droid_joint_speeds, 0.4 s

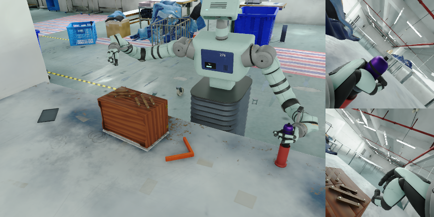R joints 5 73 36 107 118 -60 12, 499 -427 318, 47 41 -78, 80 17 57, 5, tips 15 27 90, 15 52 91, 6 36 62. L joints 5 33 27 101 118 -49 40, 509 393 153, 48 -88 3, -88 -48 3, 0, tips 11 -38 97, 17 -27 98, 5 -37 69. Torso joints 180. Base. Camera 1433 442 750, -74 -46 -49, -51 86 -4

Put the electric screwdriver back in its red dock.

[-0.01, 0.00, 0.01, 0.00, 0.00, 0.00, 0.00, 0.94, 0.000, 0.000, 0.000, 0.000, 0.000, 0.000, 0.000, 0.000, 0.000, -0.03, 0.16, -0.04, 0.04, -0.11, -0.02, 0.10, 1.00, 0.000, 0.000, 0.000, 0.000, 0.000, 0.000, 0.000, 0.000, 0.000, 0.000, 0.000, 0.000, 0.000]
